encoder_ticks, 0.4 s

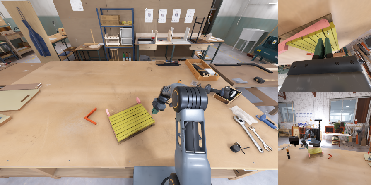R joints 2 40 91 24 63 -125, 529 51 883, -20 36 -91, -94 -35 6, 6. Torso joints 470. Base. Camera 25 167 1507, 76 1 -65, 1 -100 0
2071,2504,3088,2316,2767,626,6,470,0,0,2048

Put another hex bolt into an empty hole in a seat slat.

2034,2534,3059,2280,2738,566,0,470,0,0,2048
